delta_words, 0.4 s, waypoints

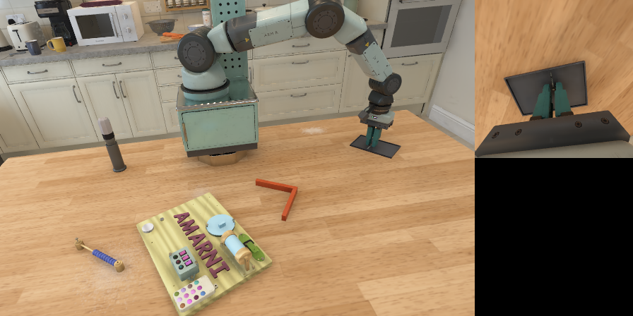R 457 555 924, 0 100 0, -72 0 70, 11. Camera 575, -4 54 84, 100 7 0

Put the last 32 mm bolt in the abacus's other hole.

R down 4 near 2 cw 1 close 11
